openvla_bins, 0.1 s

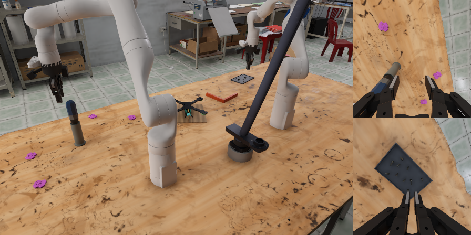R 480 -347 1703, 0 86 52, 1 -52 86, 8. L -492 -94 1071, 1 86 51, -26 -49 83, 54. Camera 1433, 0 -86 -52

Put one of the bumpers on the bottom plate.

128 128 128 128 128 128 27 120 138 120 128 118 122 162
